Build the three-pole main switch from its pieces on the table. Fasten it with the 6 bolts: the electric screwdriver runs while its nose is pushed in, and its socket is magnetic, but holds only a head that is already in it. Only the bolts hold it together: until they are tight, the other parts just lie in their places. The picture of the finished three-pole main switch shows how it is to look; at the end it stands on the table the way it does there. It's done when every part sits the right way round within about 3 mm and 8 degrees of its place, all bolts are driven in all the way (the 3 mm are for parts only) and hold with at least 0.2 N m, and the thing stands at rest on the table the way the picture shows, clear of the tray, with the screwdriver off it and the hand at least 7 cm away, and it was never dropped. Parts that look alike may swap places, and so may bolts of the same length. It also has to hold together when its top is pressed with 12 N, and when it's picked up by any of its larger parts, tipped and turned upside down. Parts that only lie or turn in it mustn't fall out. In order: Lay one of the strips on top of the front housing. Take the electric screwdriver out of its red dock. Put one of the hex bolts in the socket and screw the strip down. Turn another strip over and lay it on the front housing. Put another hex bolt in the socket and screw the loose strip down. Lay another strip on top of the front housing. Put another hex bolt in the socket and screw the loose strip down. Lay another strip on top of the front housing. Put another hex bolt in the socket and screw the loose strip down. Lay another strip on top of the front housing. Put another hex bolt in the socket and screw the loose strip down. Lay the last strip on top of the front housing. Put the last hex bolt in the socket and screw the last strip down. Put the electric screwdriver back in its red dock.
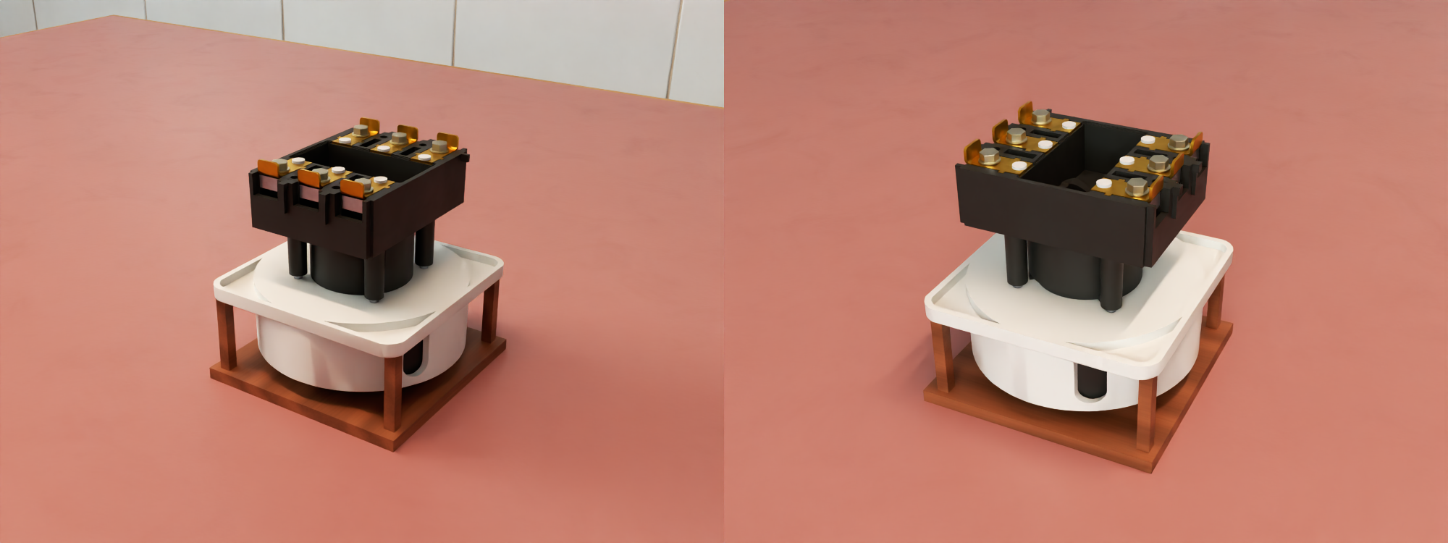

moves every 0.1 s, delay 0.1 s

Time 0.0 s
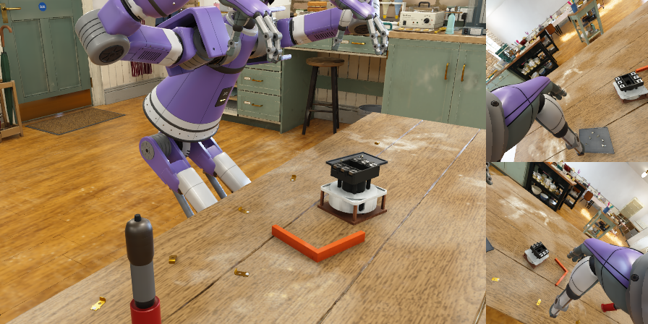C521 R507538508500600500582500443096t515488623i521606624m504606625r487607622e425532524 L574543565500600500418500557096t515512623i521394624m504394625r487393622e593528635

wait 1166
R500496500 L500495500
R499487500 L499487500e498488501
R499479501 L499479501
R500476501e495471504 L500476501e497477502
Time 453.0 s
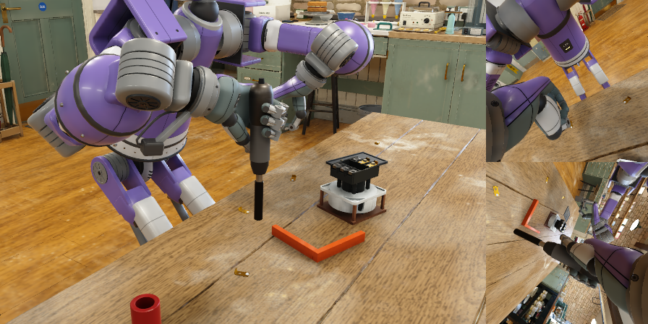C521 R521553413591536479516515598000t565596579i521536580m505532572r489530566e429557447 L522583506499600500589501454000t515456603i520450604m507456574r490460566e567541560

L469538488499504500500
L470538489
L470538489500503500500e481519483
L472539489500503500500
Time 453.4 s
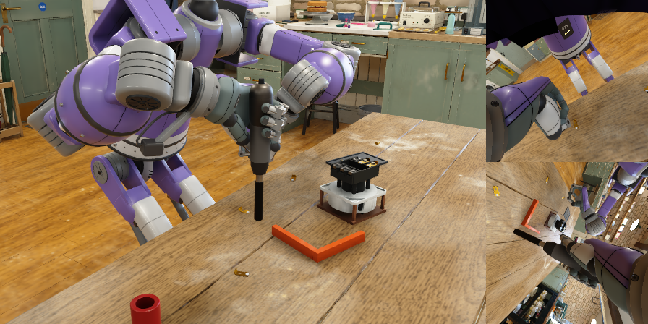C521 R521553413591536479516515598000t565596579i521536580m505532572r489530566e429557447 L509599500499600501587501450000t515456603i520450604m507456574r490460566e560550551

L474538489499503501500
L480532492
L487523496499501500500
L494512498
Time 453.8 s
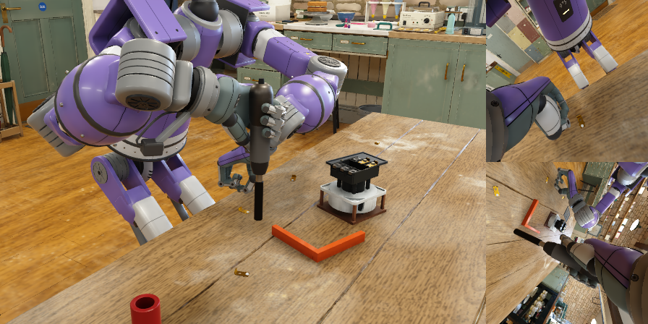C521 R521553413591536479516515598000t565596579i521536580m505532572r489530566e429557447 L499614496498600501585502447000t515456603i520450604m507456574r490460566e551558545

L498505499
hold
hold
hold
hold
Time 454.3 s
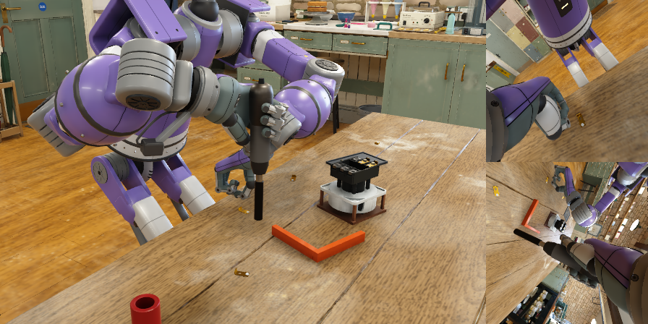C521 R521553413591536479516515598000t565596579i521536580m505532572r489530566e429557447 L498616496499600500585501447000t515456603i520450604m507456574r490460566e549560544

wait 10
Lt503506503i499493504
Lt503512503i498488503
Lt502517503i497482503
Lt501521504i497481503
Lt500519502i497481502
Li499489500
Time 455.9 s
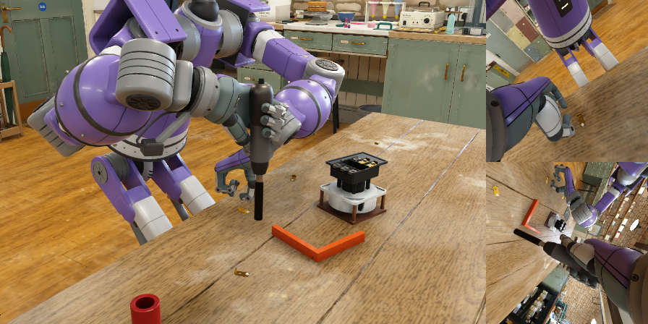C521 R521553413591536479516515598000t565596579i521536580m505532572r489530566e429557447 L499616496499600500585501447011t516471606i517435607m507456574r490460566e549560544

hold
hold
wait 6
Lt500497499i500502500
Lt501491499i500507500
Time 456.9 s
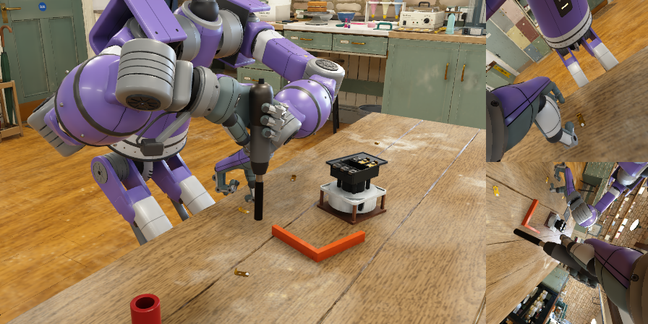C521 R521553413591536479516515598000t565596579i521536580m505532572r489530566e429557447 L499616496499600500585501447028t516482607i516424607m507456574r490460566e549560544

Lt501488500i501512501
Lt501491500i501511500
Li501507500
Lt501497500i501505500
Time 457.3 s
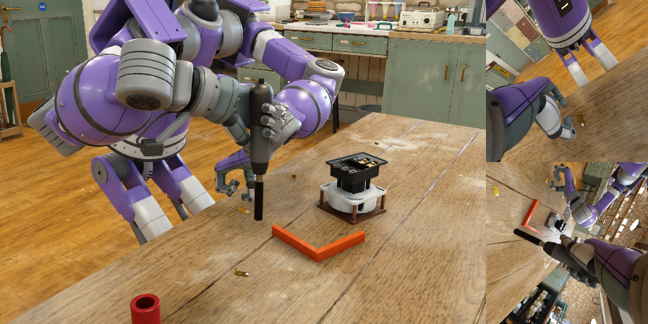C521 R521553413591536479516515598000t565596579i521536580m505532572r489530566e429557447 L499616496499600500585501447011t517472607i517435608m507456574r490460566e549560544

Lt500495500i500504500
Lt500503499i501503499
Lt500499498i501507497m500500497r500500498
Lt501495497i502509496r500500497
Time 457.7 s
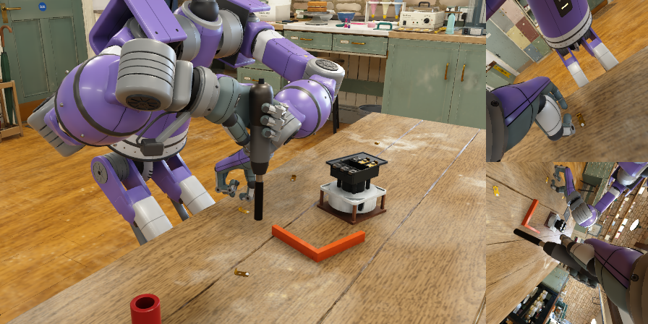C521 R521553413591536479516515598000t565596579i521536580m505532572r489530566e429557447 L499616496499600500585501447005t517468606i518440608m507456574r490460566e549560544

Lt501492497i501508496m500500497r500500497
Lt501493497i501504498m500500497r500500497
Lt499502503i498492504m500500502r500500503
Lm500500502
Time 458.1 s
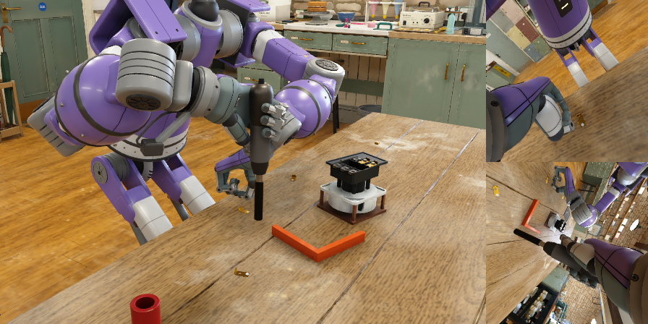C521 R521553413591536479516515598000t565596579i521536580m505532572r489530566e429557447 L499616496499600500585501447000t518462603i520449603m507456570r490460562e549560544

hold
Lm500500502
hold
hold
hold
